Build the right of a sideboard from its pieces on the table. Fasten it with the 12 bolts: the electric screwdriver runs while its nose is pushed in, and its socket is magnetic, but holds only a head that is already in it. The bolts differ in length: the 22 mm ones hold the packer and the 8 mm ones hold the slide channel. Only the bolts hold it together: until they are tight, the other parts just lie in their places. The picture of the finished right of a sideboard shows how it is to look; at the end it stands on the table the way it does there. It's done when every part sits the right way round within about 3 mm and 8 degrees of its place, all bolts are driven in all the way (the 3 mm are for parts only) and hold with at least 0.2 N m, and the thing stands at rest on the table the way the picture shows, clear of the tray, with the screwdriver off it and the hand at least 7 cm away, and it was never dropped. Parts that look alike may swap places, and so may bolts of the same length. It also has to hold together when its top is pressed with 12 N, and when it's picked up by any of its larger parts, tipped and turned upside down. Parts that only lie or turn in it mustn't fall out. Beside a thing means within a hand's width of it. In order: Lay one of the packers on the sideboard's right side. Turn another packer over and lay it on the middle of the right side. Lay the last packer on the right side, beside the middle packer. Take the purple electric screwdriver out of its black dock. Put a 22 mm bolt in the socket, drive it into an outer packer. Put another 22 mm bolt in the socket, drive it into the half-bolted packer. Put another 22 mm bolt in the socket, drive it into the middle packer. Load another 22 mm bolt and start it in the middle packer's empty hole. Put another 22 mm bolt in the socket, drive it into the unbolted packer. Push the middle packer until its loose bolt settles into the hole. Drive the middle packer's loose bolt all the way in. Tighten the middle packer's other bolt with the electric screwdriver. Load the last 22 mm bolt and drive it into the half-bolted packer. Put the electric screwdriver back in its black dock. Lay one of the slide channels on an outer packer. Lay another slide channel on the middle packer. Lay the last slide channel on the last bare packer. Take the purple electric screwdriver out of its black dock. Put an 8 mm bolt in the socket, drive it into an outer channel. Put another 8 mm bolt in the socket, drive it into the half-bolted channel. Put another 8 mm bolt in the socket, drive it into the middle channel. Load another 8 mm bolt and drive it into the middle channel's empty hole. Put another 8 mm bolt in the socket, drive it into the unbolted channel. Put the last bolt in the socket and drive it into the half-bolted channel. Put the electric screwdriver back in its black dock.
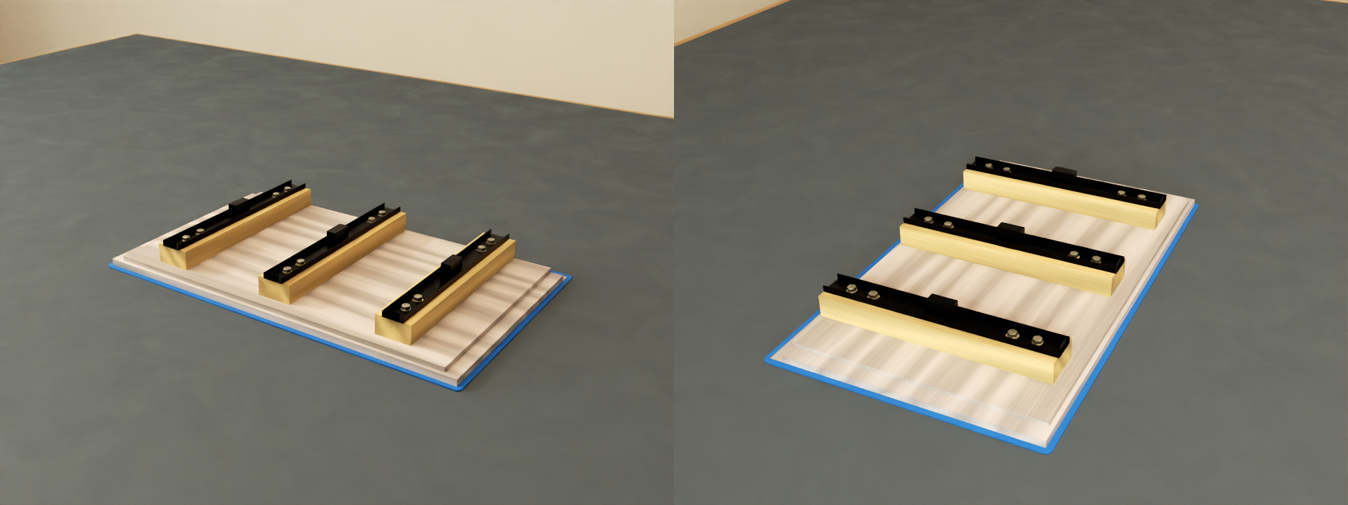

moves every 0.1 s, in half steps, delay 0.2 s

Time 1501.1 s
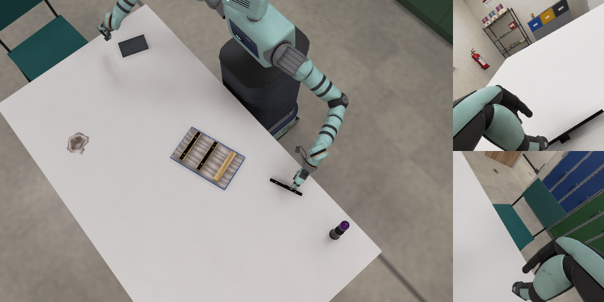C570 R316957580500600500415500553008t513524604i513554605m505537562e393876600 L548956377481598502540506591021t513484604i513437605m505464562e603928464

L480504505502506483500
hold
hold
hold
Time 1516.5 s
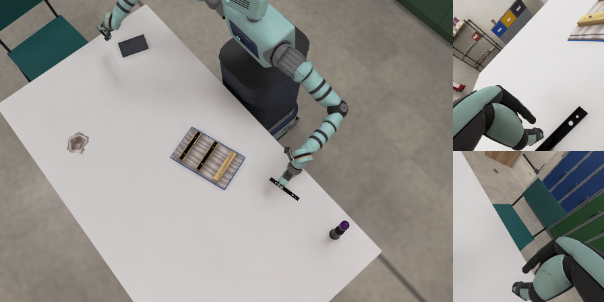C570 R316957580500600500415500553008t513524604i513554605m505537562e394876601 L538959378501600502563497578005t513473605i513448605m505463563e600923453

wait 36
L509516495e490514503
L518546487
L519556485
L515548489
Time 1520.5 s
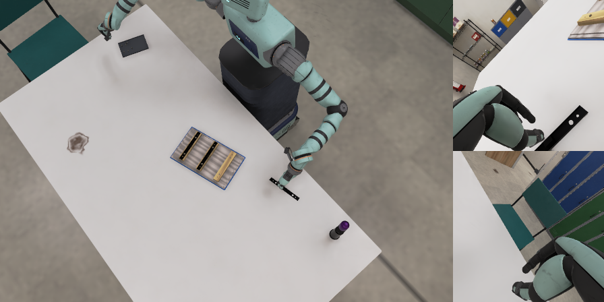C570 R316957580500600500415500553008t513524604i513554605m505537562e394876600 L539962377502600503563497577006t513474605i513448605m505463563e598925454

L510534497
L504522500
L503512501
hold
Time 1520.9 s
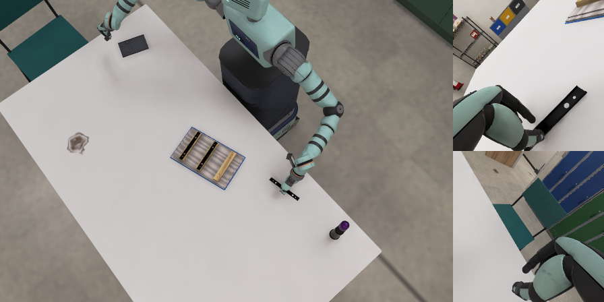C570 R316957580500600500415500553008t513524604i513554605m505537562e394876600 L541972375501600503563497577006t513474605i513448605m505463563e597928455

L501498502
Li500503500
Li500505500
hold
Lt500496499i500503499
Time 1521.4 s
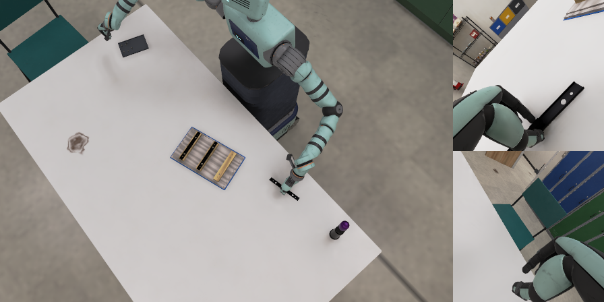C570 R316957580500600500415500553008t513524604i513554605m505537562e394876600 L542974375501600502563497578006t513474605i513448606m505463563e596929455

Lt501493498i501506497m500500497
Li501505498
Lt501494499i501506498
Lt500495499m500500497
